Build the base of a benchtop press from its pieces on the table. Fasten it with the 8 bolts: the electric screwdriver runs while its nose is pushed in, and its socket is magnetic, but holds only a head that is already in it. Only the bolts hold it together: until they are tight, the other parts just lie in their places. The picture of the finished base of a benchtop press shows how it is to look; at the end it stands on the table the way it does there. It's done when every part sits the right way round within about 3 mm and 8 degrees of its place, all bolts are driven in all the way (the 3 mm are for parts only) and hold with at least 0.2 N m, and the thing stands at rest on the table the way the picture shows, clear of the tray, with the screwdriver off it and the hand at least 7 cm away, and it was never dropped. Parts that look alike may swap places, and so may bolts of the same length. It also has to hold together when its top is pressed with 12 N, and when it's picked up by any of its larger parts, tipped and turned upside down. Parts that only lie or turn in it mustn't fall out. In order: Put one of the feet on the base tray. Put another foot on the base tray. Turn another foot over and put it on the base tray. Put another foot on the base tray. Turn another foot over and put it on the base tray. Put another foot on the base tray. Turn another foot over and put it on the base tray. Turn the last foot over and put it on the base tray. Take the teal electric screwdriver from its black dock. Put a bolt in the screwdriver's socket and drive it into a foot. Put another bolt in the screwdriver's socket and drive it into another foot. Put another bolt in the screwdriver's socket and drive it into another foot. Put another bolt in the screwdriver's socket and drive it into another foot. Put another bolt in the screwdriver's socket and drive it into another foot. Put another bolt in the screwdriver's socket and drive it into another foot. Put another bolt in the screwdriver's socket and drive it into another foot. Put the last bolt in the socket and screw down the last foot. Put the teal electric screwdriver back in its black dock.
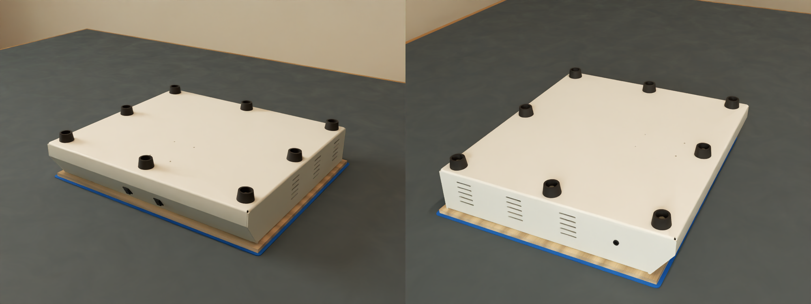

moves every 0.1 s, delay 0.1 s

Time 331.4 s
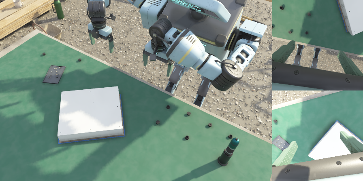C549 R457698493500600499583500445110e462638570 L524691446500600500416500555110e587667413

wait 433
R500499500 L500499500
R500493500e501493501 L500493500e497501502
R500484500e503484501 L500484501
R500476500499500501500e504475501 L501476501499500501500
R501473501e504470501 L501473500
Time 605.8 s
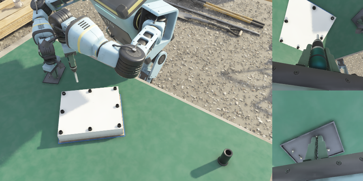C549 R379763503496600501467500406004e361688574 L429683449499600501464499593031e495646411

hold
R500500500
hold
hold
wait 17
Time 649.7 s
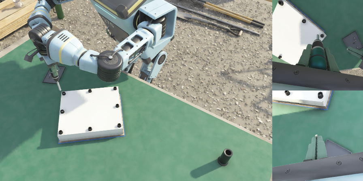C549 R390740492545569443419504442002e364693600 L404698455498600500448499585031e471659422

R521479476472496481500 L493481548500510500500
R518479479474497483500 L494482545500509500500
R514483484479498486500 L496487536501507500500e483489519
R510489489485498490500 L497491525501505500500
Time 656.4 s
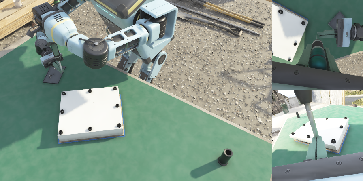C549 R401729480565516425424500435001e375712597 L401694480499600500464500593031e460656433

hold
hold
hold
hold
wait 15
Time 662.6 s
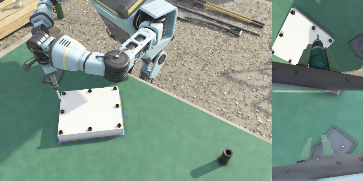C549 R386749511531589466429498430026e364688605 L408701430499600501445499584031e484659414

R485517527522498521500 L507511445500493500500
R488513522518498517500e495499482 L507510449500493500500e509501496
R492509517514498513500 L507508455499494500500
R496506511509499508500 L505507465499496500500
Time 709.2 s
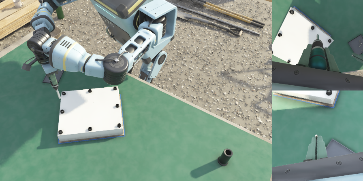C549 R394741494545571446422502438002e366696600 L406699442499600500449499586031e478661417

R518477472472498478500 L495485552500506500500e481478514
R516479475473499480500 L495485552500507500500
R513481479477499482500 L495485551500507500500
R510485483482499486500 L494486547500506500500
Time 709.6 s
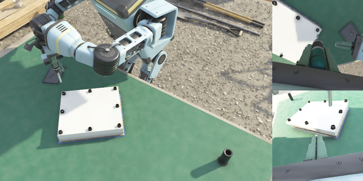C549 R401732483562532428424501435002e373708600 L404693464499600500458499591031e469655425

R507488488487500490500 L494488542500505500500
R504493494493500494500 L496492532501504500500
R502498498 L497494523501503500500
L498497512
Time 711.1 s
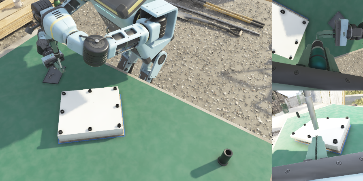C549 R403729480564516425424500435002e378715597 L402689480499600501464499593031e461652432

L504509502e502501497
L504510502
R500499500 L502507501
R500498500499500500500
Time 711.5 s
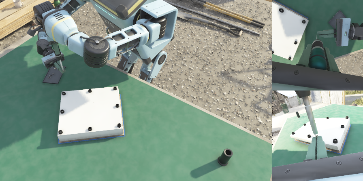C549 R403729480564516425424500435002e377715598 L403693481499600501464499593031e462654431

L500501500
hold
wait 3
L499500499
hold
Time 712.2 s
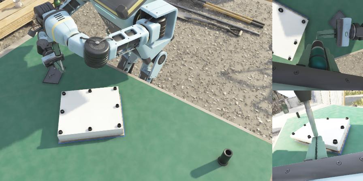C549 R403729480564516425424500435002e378715598 L403694481499600501464499593031e462654431

L500500500
L501500502
L501500502
hold
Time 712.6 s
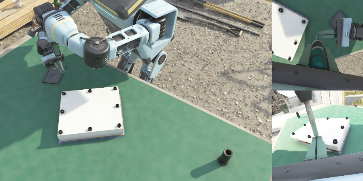C549 R403729480565516425424500435002e378715598 L403694481499600501464499593031e461654431

L500500500
L500500499
L501500498
hold
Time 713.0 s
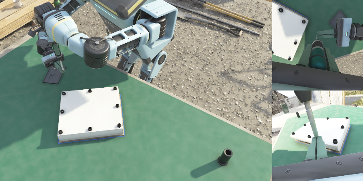C549 R403729480564516425424500435002e378715598 L403694480499600501464499593031e462654431

L500500500
L499500501499500500500
hold
hold
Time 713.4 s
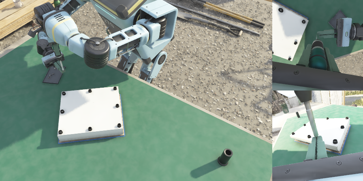C549 R403729480564516425424500435002e378715598 L403694481499600500464499593031e462654431

hold
hold
Le495527504
hold
L500501500
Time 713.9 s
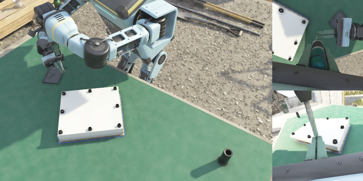C549 R403729480564516425424500435002e378715598 L403694481499600501464499593031e460661432

L500502500e501498499
L501506501e502496498
L500506500
L500505500e502495498
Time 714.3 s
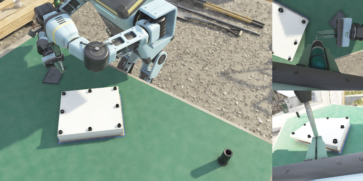C549 R403729480564517425424500435002e378715598 L403695481499600500464499593031e461660432

hold
hold
hold
hold
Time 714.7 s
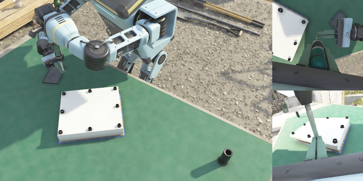C549 R403729480564517425424500435002e378715598 L403695481499600500464499593031e461658432

L500499500e500496499
L500496501e501491499
L500497501
hold
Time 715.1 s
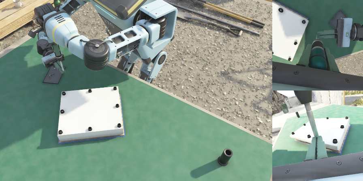C549 R403728480564516425424500435002e377715598 L403694481499600500464500593031e461656432

hold
hold
hold
hold
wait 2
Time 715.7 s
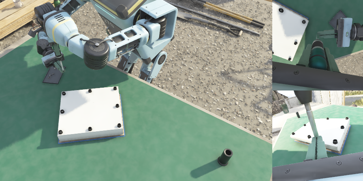C549 R403729480565516425424500435002e378715598 L403694481499600500464500593031e461656432

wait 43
R500501500500500500514
hold
hold
hold
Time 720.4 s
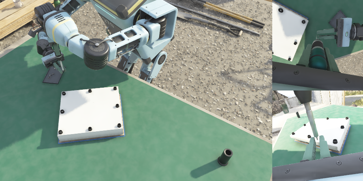C549 R403729480565516425424500435016e378715598 L403694481499600500464499593031e461656431

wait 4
R497500503 L503497498e503494498
R492501510 L507493496e507485494
R489503516499498503500 L516494492500502500500e514486487
R489507519496495509500 L527503486500506500500
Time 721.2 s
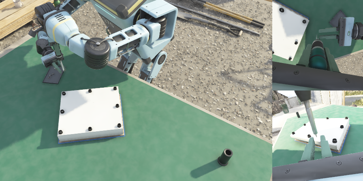C549 R401729482564516425424500435016e378715599 L404693480498600500464499593031e463653430

R490506517491492517504 L536509481500510500500
R493508513487488523500e498493501 L541517479500512499500
R494507511485486527500 L542519480500514499500
R494507511485485529500 L542519480500514499500
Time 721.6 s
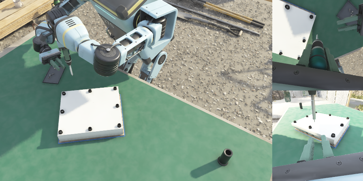C549 R396732489569524432438470427020e376712602 L421698472498600500479499598031e479656417

R495510512485484528500 L538519482500512499500
R495508512484483528500 L529516485500510500500
R494509511484481527503 L520515490500507499500
R494509511485480526500 L512513494500504499500
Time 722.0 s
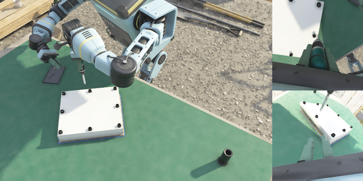C549 R394735494571539441477434428020e375711601 L435706464499600501496499600031e491662411

R494510511485480526496 L506513496
R494509512485480525500 L503512498
R494509512485479525500 L502509499500500500500
R494509511486477524500e494492498
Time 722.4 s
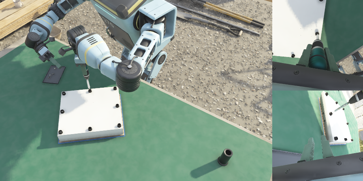C549 R391739499569554452524420445019e373709600 L438712463499600501498499600031e494665410

R494510511487476524500 L500500500
R494509511487476523500
R494510511487475522505
R493508511488474522500
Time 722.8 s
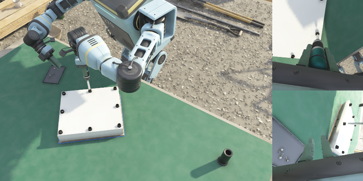C549 R389743504563569463566428478020e371706599 L438712463499600501498499600031e494665410

R493508511489473521497
R493509511490472521500
R493509511491472520500
R492508511491471519500
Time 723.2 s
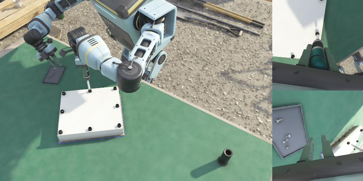C549 R386747508552582474586452520021e370704599 L438712463499600501498499600031e494665410

R492509511492470518500
R492508510494470518500
R492508510495470518500
R491508510495469518504
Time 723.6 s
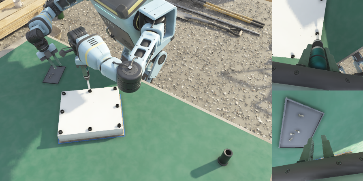C549 R383751513537592485577479560021e369702598 L438712463499600501498499600031e494665410

R492508511497468517500e495492499
R492507511499468516500 Le500497500
R492506510501470514500
R493506509501472513500
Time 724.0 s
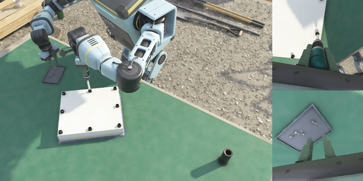C549 R380754518518598494543497590025e367699598 L438712463499600501498499600031e494665410

R494505507501477511500
R495503505501484508500
R497501503500490505503
hold
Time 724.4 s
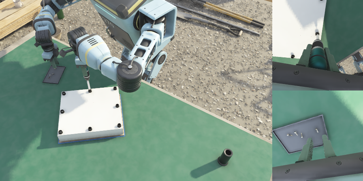C549 R377756521505600499515500599025e366698598 L438712463499600501498499600031e494665410

R500500501500499500497
hold
hold
hold
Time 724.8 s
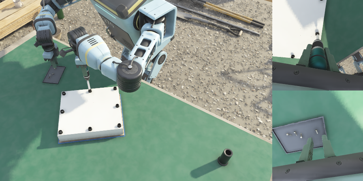C549 R377756521504600499512500599024e366698598 L438712463499600501498499600031e494665410

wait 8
L500501500
L500504499
L500506499
hold
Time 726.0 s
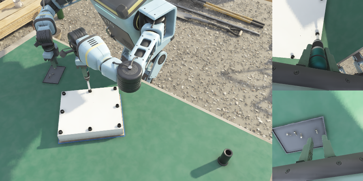C549 R377756521504600499512500599024e366698598 L438714463499600501498499600031e494666410

hold
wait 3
L500499499
L500500498
hold
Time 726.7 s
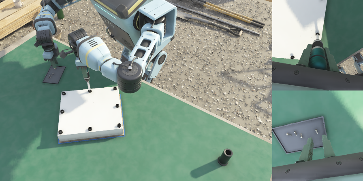C549 R377756521504600499512500599024e366698598 L438714463499600501498499600031e494666410

L500500501
L500500503
L499501503
hold
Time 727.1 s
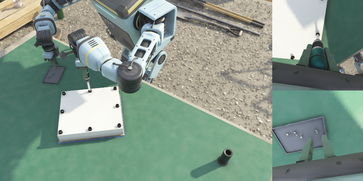C549 R377756521504600499512500599024e366698598 L438714463499600500498500600031e494666410

L501501500
L502500499
L503500500
hold
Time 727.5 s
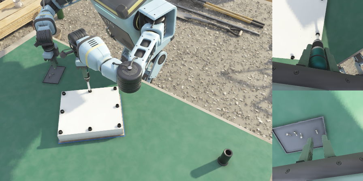C549 R377756521504600499512500599024e366698598 L438714463499600501498499600031e495666409

L499500500
hold
L498499498
hold
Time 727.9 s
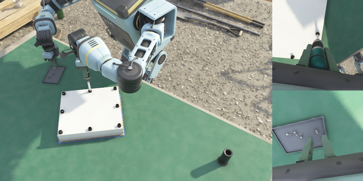C549 R377756521504600499512500599024e366698598 L438714463500600501498499600031e494666410

L500500500
L501500502
hold
hold
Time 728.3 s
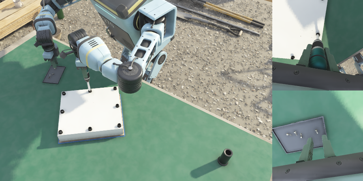C549 R377756521504600499512500599024e366698598 L438714462499600500498500600031e494666410

hold
Le498533504
hold
hold
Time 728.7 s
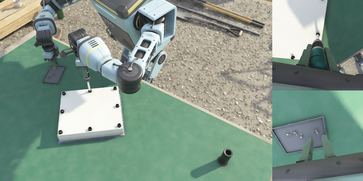C549 R377756521504600499512500599024e366698598 L438715463499600501498499600030e494675411

L499498499
L499498500
hold
L500498500
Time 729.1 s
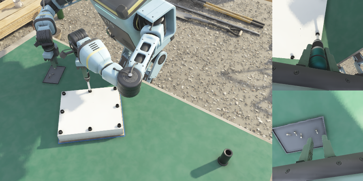C549 R377756521504600499512500599024e366698598 L438714463499600501498499600031e494674411

hold
hold
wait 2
L501499499
L501500498
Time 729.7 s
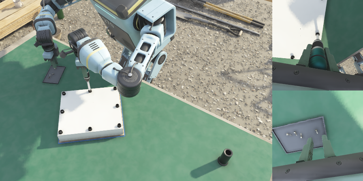C549 R377756521504600499512500599024e366698598 L438714462499600501498499600031e494674410

L500500500
L499500501
L498500501
L498500500
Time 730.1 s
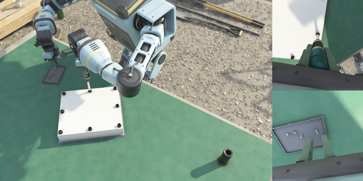C549 R377756521504600499512500599024e366698598 L438714462499600501498499600031e494674411

L499500500
L501500501
L502501502
L502501502
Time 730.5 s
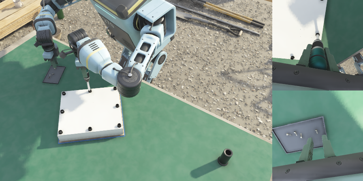C549 R377756521504600499512500599024e366698598 L438714463499600500498500600031e494674411

L501500501
L500500499
L500500498
L501499498
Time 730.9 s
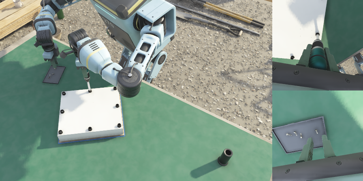C549 R377756521504600499512500599024e366698598 L438715463499600501498499600031e494674411

hold
L499500501
hold
hold
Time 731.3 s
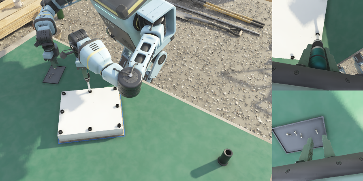C549 R377756521504600499512500599024e366698598 L438715463499600501498499600031e494675411

hold
hold
Le498524506
hold
L501502501
